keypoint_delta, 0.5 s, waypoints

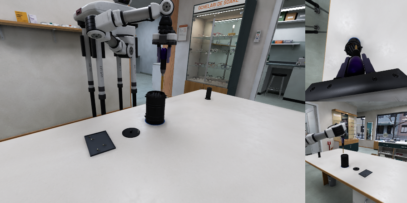R 56 44 747, 0 100 1, 94 0 -33, 35. Base. Camera 377, 1 34 94, 100 -3 0

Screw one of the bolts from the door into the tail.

R500507502509501496491501502
